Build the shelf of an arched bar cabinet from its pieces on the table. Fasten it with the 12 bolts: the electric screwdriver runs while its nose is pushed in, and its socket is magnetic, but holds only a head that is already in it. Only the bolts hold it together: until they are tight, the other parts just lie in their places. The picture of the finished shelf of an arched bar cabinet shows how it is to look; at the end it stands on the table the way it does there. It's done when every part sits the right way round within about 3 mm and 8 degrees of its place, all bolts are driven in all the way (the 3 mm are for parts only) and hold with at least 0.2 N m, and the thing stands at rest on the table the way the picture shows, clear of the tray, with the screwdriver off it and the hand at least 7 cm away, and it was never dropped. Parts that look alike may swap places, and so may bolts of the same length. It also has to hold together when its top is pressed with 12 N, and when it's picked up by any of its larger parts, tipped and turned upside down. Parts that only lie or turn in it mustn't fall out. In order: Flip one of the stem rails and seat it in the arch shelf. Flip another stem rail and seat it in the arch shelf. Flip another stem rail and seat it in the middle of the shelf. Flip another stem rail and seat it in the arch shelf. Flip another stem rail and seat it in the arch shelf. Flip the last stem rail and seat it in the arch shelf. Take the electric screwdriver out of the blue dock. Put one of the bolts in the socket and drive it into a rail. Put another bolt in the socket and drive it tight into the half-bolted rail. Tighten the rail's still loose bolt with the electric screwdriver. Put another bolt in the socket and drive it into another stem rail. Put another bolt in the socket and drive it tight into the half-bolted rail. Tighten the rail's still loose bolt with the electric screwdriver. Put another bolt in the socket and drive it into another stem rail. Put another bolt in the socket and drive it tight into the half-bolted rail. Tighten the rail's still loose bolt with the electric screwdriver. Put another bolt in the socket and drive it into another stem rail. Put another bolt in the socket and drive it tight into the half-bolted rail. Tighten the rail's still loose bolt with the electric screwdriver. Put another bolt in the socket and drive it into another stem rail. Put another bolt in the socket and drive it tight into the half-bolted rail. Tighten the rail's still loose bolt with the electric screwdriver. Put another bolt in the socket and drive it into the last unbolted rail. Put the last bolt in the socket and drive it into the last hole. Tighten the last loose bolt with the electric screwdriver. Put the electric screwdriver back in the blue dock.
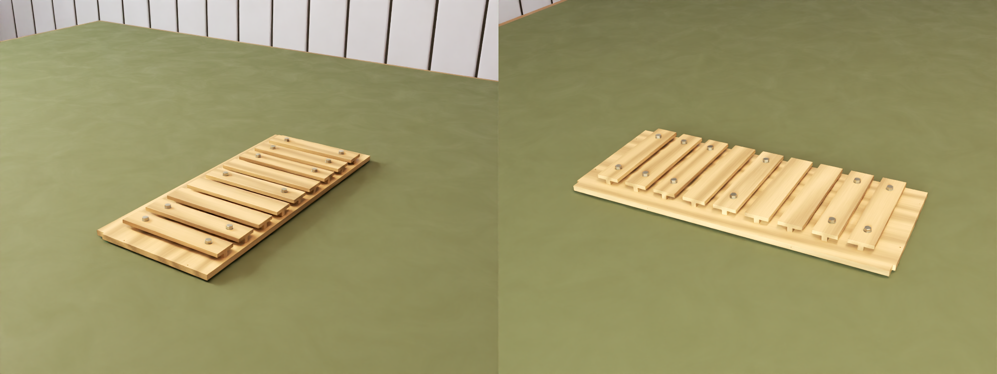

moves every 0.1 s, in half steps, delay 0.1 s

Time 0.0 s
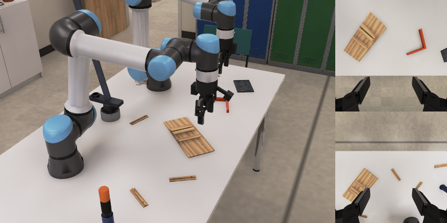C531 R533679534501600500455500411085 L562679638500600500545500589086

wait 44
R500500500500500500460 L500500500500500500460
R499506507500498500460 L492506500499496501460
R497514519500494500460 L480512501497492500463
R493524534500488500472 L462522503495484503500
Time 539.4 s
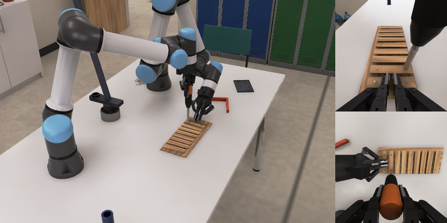C531 R522706635502600500453500412033 L534744637464564432412500547008

R500478500 L499510501
R500484500 L500504503
R500490500 L502498504
L508486512
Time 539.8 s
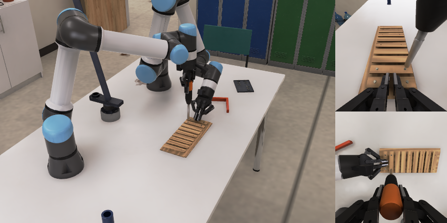C531 R523701635502600500453501412033 L534744637464564432412500547008

L516472525501502496500
L529468537502504489500
L545472551505504483500
L557482562507506477500
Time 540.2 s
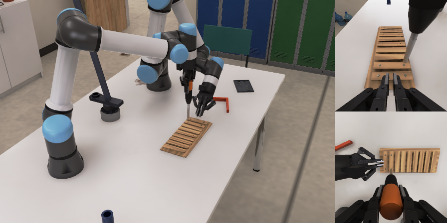C531 R523701635502600500453501412033 L538740642466566433412503548008

L566492570510510471500
L571500577512514468500
L575502581514516467500
L575502581515518468500
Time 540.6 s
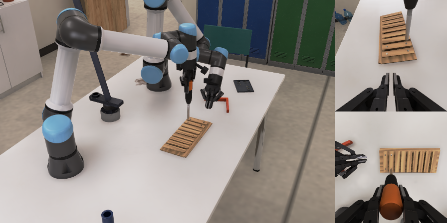C531 R523701635502600500453501412033 L552737657476575439418518554008

L574502580517522469500
L572502578520524472500
L574504580520524475500
L572504581520524475500
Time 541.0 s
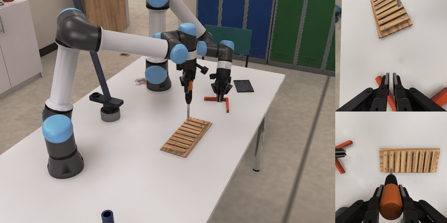C531 R523701635502600500453501412033 L568738674486586450433528568008

L571502580521526476500
L572498581522530479500
L572498581522530482500
L574500580523530483500
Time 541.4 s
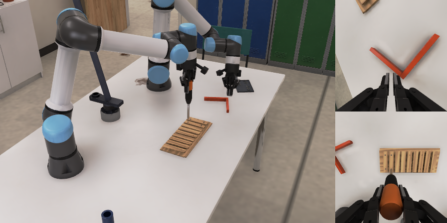C531 R523701635502600500453501412033 L583738691492593464453528584008

L577500582523532483500
L577500582523534486500
L577500582523534489500
L572504578525532490500
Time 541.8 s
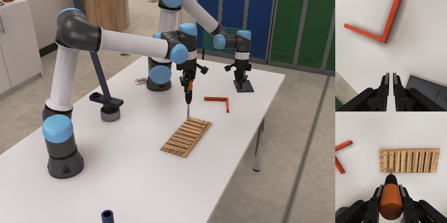C531 R523701635502600500453501412033 L600737709497598480477518596008

L566510576524532492500
L555514565519528493500
L542516549514520496500
L527516530510512498500
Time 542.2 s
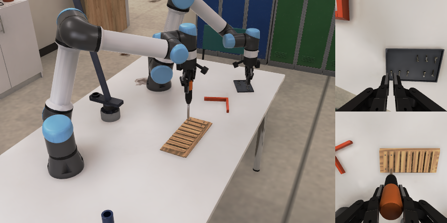C531 R523701635502600500453501412033 L614739724500600496500504600008

L514518515507506498500
L506512505
hold
hold
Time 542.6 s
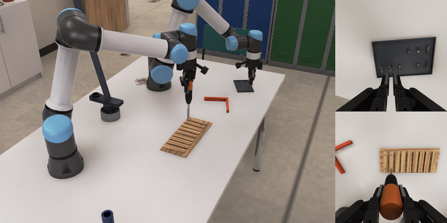C531 R523701635502600500453501412033 L618742728500600500506500600008

hold
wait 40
L499504499
L500510497
L500518497
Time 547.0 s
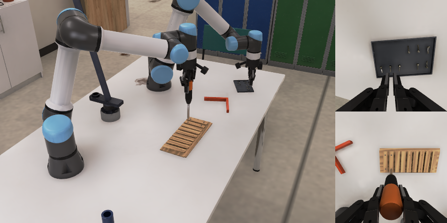C531 R523701635502600500453501412033 L617743728501600501506499600008

L500520497
L499518499
L500514500
L501510501
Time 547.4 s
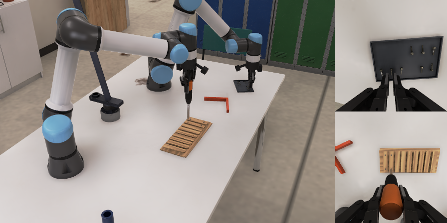C531 R523701635502600500453501412033 L617747728501600501506499600008

L501508501
L499504501
L497502503
L497500503
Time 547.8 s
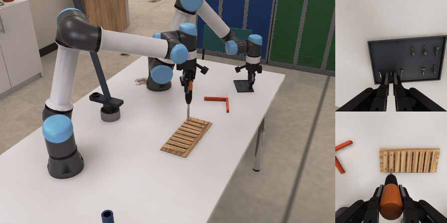C531 R523701635502600500453501412033 L617748728501600501506499600008

L495500503
hold
L497500500
hold
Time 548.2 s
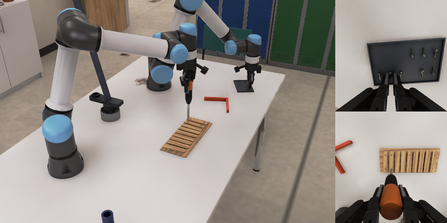C531 R523701635502600500453501412033 L617748728501600501506499600008

hold
L500502500500500500492
hold
hold
